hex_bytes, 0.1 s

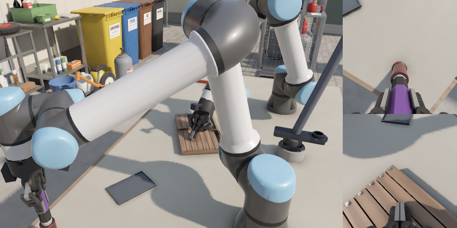R 84 642 1031, -43 78 -47, -74 -1 67, 0. L -338 529 542, 4 100 0, 20 -1 -98, 27. Camera 1454, -1 47 88, 100 2 0

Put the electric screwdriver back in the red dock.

800800800800800800FFF800800800800800800C90
